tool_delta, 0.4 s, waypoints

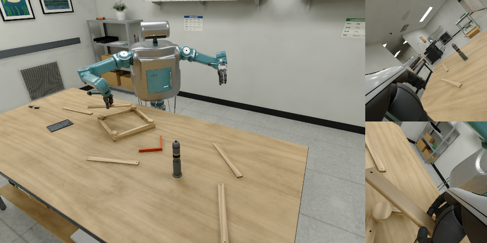R -504 641 1355, 0 100 -1, 1 1 100, 13, tips 17 28 106, 17 66 107, 6 45 62. L 252 500 1411, 1 91 -42, -1 42 91, 96, tips 15 12 123, 21 -106 124, 4 -106 125. Base. Camera 761, -1 49 87, 100 2 0

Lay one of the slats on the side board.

R465537521500499446487t501507497i501492497m500500500 L500500500t500500500 B500500500
